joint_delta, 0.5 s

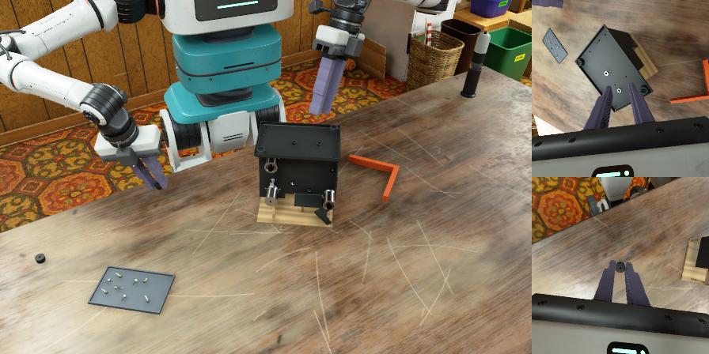R joints 56 71 -64 113 -83 84 -117, 351 -276 92, -17 30 -94, 43 88 20, 19. L joints 88 42 -71 115 91 -85 -76, 440 80 256, 19 -33 -92, -48 79 -38, 32. Torso joints 346. Base. Camera 1245 -359 798, -73 28 -63, 37 93 -1

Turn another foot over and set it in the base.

R535421511350708534457481 L419600548594474719434500 T496 B500500500
